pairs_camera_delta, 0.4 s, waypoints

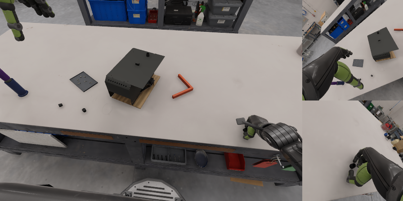R 430 140 644, 2 58 81, 47 -72 50, 15, tips 17 26 107, 17 68 108, 6 43 74, -10 41 66, -21 39 59. L -278 -187 337, 0 60 80, -11 79 -60, 96, tips 15 12 123, 21 -106 124, 4 -106 125, -13 -107 122, -28 -104 102. Base. Head 6 53. Camera 596, 0 -60 -80

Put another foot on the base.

R: position x=+0 y=+1 z=+2 rotation rx=+0.1 ry=+0.0 rz=+0.0 grip=-7 thumb thumb_x=+0 thumb_y=+5 thumb_z=+0 index index_x=+0 index_y=-5 index_z=+0 middle middle_x=+0 middle_y=+0 middle_z=+0 ring ring_x=+0 ring_y=+0 ring_z=+0 little little_x=+0 little_y=+0 little_z=+0 | L: position x=+0 y=+0 z=+0
